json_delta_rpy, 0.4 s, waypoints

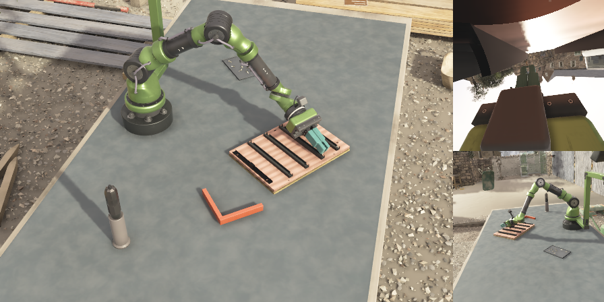R 596 -48 58, 74 -55 -38, 59 81 0, 5. Camera 716 -1380 1203, -23 71 -66, 96 29 -2

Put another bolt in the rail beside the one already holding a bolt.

{"arm": {"position": {"x": -0.1, "y": 0.9, "z": -6.8}, "grip": 0.05}}
